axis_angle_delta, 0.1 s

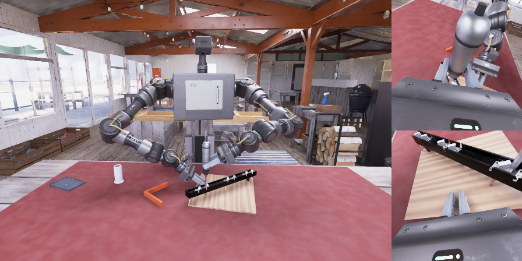R 402 -43 21, 21 79 -58, 97 -26 0, 11. L 513 -49 168, -7 -88 -47, -100 8 0, 35. Base. Camera 1359 -188 527, -96 11 -24, 11 99 0

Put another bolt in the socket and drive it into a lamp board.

right position: 0.0 -0.1 -0.4; rotation: -0.94 0.32 -0.07 0.6
left position: 0.0 0.0 -0.4; rotation: 0.85 0.03 -0.52 0.6; gripper: 0.0
base: 0.0 0.0 0.0
